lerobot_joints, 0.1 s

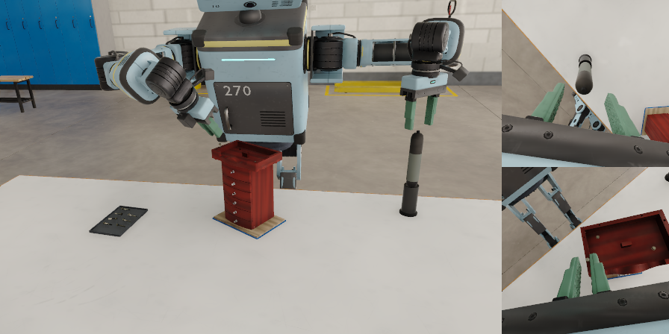R joints 115 20 -86 76 -52 95 89, 467 -32 253, -55 33 -77, 51 86 1, 15. L joints 118 89 -79 113 -85 102 -116, 380 487 263, 0 0 -100, 64 -77 0, 62. Torso joints 422. Base. Camera 1449 275 575, -90 -20 -38, -20 98 -4
{"right_j1.pos": 114.5, "right_j2.pos": 19.8, "right_j3.pos": -85.7, "right_j4.pos": 75.5, "right_j5.pos": -51.8, "right_j6.pos": 95.2, "right_j7.pos": 89.4, "right_grip.pos": 14, "left_j1.pos": 117.6, "left_j2.pos": 88.7, "left_j3.pos": -79.0, "left_j4.pos": 112.6, "left_j5.pos": -84.7, "left_j6.pos": 102.3, "left_j7.pos": -115.7, "left_grip.pos": 56, "t1.pos": 421.5, "forward.pos": 0.0, "left.pos": 0.0, "turn_left.pos": 0.0}

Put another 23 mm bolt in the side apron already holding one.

{"right_j1.pos": 116.3, "right_j2.pos": 20.4, "right_j3.pos": -86.9, "right_j4.pos": 75.3, "right_j5.pos": -52.6, "right_j6.pos": 97.1, "right_j7.pos": 91.5, "right_grip.pos": 17, "left_j1.pos": 117.6, "left_j2.pos": 88.7, "left_j3.pos": -79.0, "left_j4.pos": 112.6, "left_j5.pos": -84.7, "left_j6.pos": 102.2, "left_j7.pos": -115.8, "left_grip.pos": 56, "t1.pos": 421.5, "forward.pos": 0.2, "left.pos": 0.0, "turn_left.pos": 0.0}
